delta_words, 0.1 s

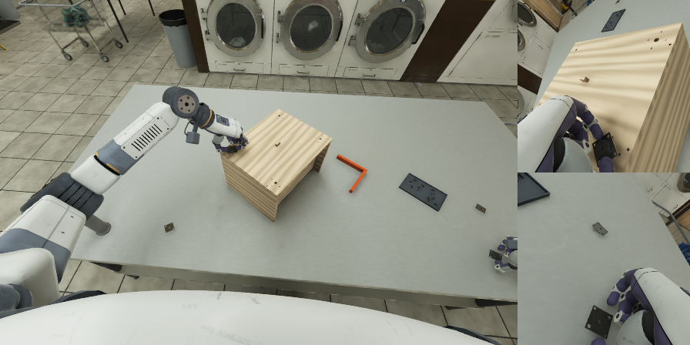R 767 707 175, 0 100 1, 64 0 77, 26, tips 16 18 106, 16 76 107, 6 43 74, -10 40 66, -21 39 59. L -85 512 456, 0 100 4, -98 1 -20, 12, tips 16 -28 107, 17 -66 108, 6 -44 67, -10 -42 60, -22 -40 53. Base. Camera 710, 0 81 58, 100 0 0

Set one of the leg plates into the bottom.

R down 3 tipaway 0 open 1t500499501i500501500m500500499r500501499l500500500 L right 0 close 12t501497499i500503499m500500499r500500500l500500500 B500500500
